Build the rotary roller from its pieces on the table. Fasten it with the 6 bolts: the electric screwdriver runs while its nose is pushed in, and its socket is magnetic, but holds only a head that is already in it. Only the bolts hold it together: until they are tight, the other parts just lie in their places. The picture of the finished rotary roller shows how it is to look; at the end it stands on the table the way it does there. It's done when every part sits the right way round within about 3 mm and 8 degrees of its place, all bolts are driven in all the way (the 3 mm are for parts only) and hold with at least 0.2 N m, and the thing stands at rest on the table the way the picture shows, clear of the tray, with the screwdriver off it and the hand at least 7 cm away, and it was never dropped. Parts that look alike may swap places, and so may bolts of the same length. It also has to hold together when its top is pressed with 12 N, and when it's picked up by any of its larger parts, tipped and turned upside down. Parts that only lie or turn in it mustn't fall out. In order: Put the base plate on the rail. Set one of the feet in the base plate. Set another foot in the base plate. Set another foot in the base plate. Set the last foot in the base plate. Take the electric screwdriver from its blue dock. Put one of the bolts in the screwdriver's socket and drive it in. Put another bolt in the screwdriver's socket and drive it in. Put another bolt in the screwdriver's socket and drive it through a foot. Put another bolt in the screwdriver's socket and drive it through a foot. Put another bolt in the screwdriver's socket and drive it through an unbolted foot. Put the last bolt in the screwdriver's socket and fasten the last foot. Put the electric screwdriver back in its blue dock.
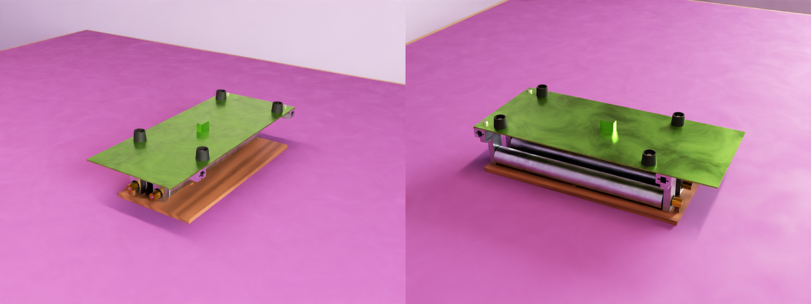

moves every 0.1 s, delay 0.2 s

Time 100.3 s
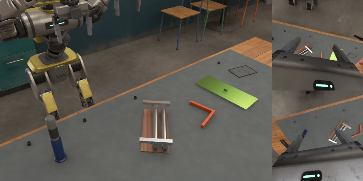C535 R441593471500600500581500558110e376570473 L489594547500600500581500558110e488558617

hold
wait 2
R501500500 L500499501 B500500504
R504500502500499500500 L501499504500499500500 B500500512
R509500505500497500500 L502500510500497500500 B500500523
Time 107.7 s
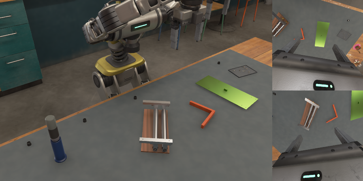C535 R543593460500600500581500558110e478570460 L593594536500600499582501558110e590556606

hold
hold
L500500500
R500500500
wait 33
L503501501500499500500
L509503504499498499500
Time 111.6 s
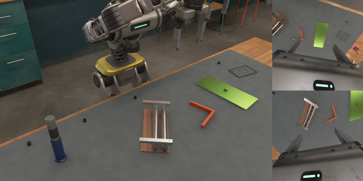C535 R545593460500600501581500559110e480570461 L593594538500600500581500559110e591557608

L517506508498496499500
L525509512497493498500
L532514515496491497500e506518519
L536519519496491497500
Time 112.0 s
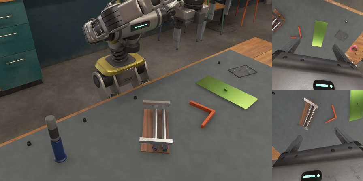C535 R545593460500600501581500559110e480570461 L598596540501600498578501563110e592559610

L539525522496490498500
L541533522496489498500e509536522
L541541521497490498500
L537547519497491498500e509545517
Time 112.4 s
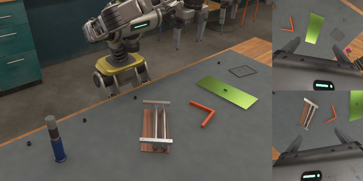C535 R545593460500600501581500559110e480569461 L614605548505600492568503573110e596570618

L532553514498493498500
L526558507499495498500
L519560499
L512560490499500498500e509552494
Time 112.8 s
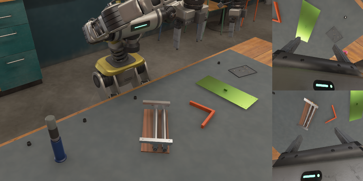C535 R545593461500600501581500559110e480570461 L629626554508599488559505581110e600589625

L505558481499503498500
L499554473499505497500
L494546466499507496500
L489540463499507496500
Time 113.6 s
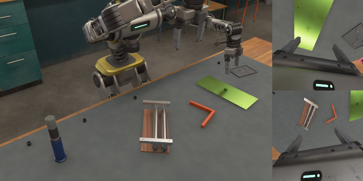C535 R545593460500600500581500559110e480570461 L628668533514598484569502572110e606629612

L490509478498505497500
L493505486498503498500
L496502493
hold
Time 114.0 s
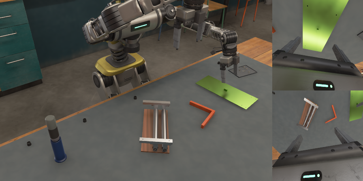C535 R545593460500600500581500559110e480570461 L623673522517596480575500566110e606637603

L500500500
hold
hold
hold
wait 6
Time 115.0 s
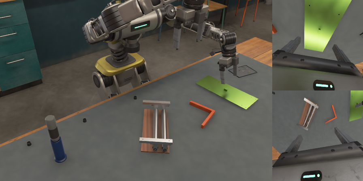C535 R545593460500600501581500559110e480570461 L623673521518596479576500566110e606638602

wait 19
L500501500500500500464
L500504500
L500509500500501500460
L500515501500501500464
L501521501500500500476
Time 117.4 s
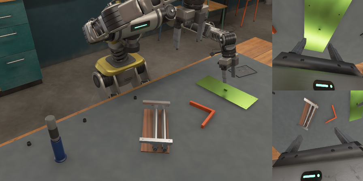C535 R545593460500600501581500559110e480570461 L623674521518596479576500565059e605638603

L501524501
L500524501
L500521500
L500518500
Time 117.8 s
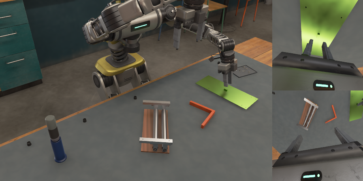C535 R545593460500600501581500559110e480570461 L623685522518596479576500565031e604640604

L500513500
L500507500
L500503500
hold
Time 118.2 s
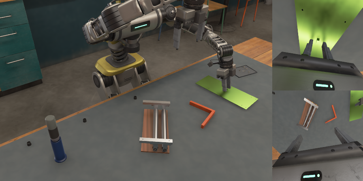C535 R545593460500600501581500559110e480570461 L623690521518596479576501565031e603642605

hold
L500500500501500500468
hold
hold
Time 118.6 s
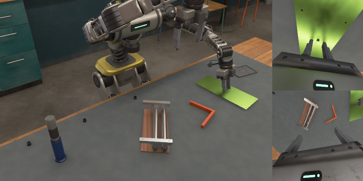C535 R545593460500600501581500559110e480570461 L623691522518596479576500565026e603642605

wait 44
L500498500
L500494500
L499487499
L498481498499501499500
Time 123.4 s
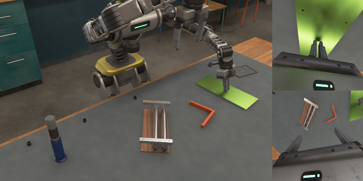C535 R545593460500600501581500559110e480570461 L623691522518596480576500565007e603642604

L492477495499502499500
L485477490500504500500
L475482482501506501500
L465488475501508501500
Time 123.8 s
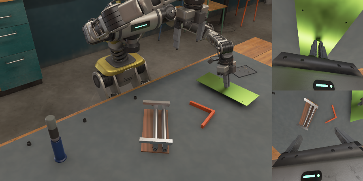C535 R545593460500600501581500559110e480570461 L621684521518596479577500564007e604640604

L459491471500509500500
L457493470500510500500e496515464
L456494469500510501500
L454494470500511501500e498504462
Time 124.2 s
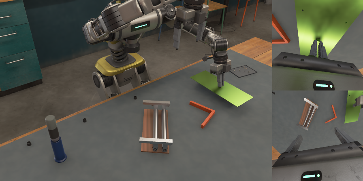C535 R545593460500600500581500559110e480570461 L607678511515596478583499555007e605644593

L454493470500511500500e501494462
L454493470500510500500e499493459
L455492469500510501500e496492457
L455492469500510501500e494491456
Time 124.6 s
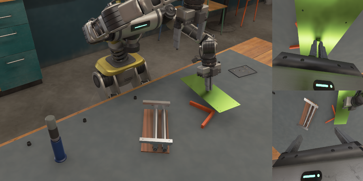C535 R545593460500600500581500559110e480570461 L588675499511597477591499542007e603646576

L455493468499511501500
L455496468499511500500e485493457
L455496468499510500500e484489458
L455495468499510500500
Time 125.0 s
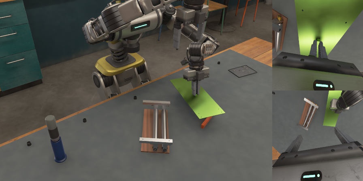C535 R545593460500600501581500559110e480570461 L568672486507597476596500527007e600643557

L455494469499511501500
L456493471499511500500
L456492471499510500500e470493466
L455492470499510500500
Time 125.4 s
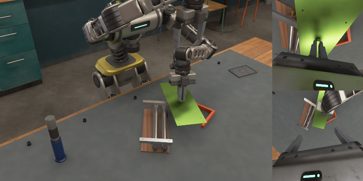C535 R545593460500600500581500559110e480570461 L548671472503597474599500512007e590639540

L458495472499509500500
L464500476499508500500
L473504482499506500500e477499486
L482508489499504500500
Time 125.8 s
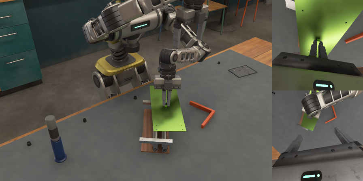C535 R545593460500600500581500559110e480570461 L527668459499596474600500496007e574634524

L491509494499502501500
L498508498
L500505500
hold
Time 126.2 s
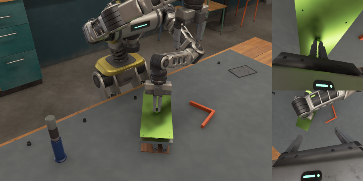C535 R545593460500600501581500559110e480570461 L520671455498596473600500491007e569635522

hold
hold
hold
L500500500
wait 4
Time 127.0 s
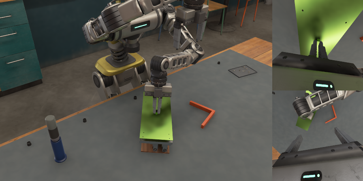C535 R545593460500600501581500559110e480570461 L520673455497596473600500491007e569636522

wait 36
L500500500
L500502500
L500504500
L501504500
L501503500
L500503500
L500502500
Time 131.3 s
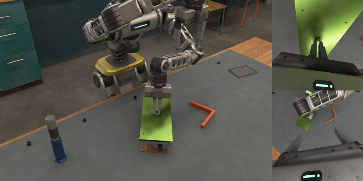C535 R545593460500600501581500559110e480570461 L520674455497596473600500491007e569636522

L500501500
hold
hold
hold
L500500500
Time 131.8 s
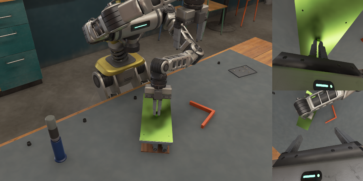C535 R545593460500600501581500559110e480570461 L520675455497596473600500491007e569637523

hold
hold
hold
hold
hold
hold
hold
hold
hold
hold
hold
hold
hold
hold
hold
hold
hold
hold
hold
hold
hold
hold
hold
hold
hold
hold
hold
hold
hold
hold
hold
L499500499
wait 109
L500501500500500500514
L500501500500500500513
hold
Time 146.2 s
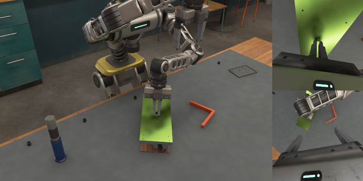C535 R545593460500600501581500559110e480570461 L520675455497596473600500491007e569637522

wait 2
L500497500
L500493500
L503489504500499500504
L507488509501497501500
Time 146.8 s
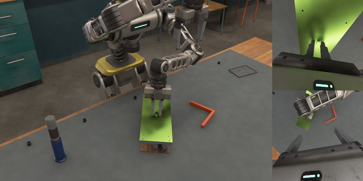C535 R545593460500600501581500559110e480570461 L520675455497596473600500491020e569636522

L515489517501495503500
L522492525502492504500e523509518
L527497533503490505500
L530503538503489506500
